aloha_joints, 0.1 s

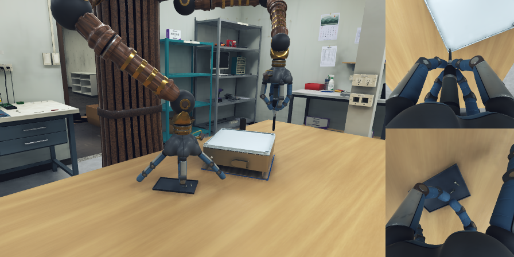R joints 45 71 -130 88 67 -52 98, 597 -265 786, -1 0 -100, 77 -64 0, 6, tips 0 -13 163, 146 0 157, 0 12 163, -146 0 158. L joints 43 97 -128 102 -92 52 -78, 654 280 1001, 2 1 -100, -71 -70 -2, 22, tips 0 20 177, 19 -2 177, -4 -22 177, -22 3 178. Torso joints 532. Base. Camera 1210 -852 1198, -67 70 -25, 72 69 1
[0.757, 1.699, -2.226, 1.782, -1.605, 0.904, -1.362, 0.11, 0.000, 0.020, 0.177, 0.019, -0.002, 0.177, -0.004, -0.022, 0.177, -0.022, 0.003, 0.178, 0.791, 1.237, -2.263, 1.541, 1.167, -0.913, 1.709, 0.03, 0.000, -0.013, 0.163, 0.146, 0.000, 0.157, 0.000, 0.012, 0.163, -0.146, 0.000, 0.158, 0.532, 0.000, 0.000, 0.000]

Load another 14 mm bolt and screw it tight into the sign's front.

[0.758, 1.700, -2.226, 1.783, -1.604, 0.904, -1.362, 0.04, 0.000, -0.003, 0.164, -0.014, -0.001, 0.153, -0.003, 0.012, 0.153, 0.014, 0.001, 0.153, 0.773, 1.212, -2.258, 1.506, 1.153, -0.910, 1.724, 0.03, 0.000, -0.013, 0.163, 0.146, 0.000, 0.157, 0.000, 0.013, 0.163, -0.146, 0.000, 0.158, 0.532, 0.000, 0.000, 0.000]
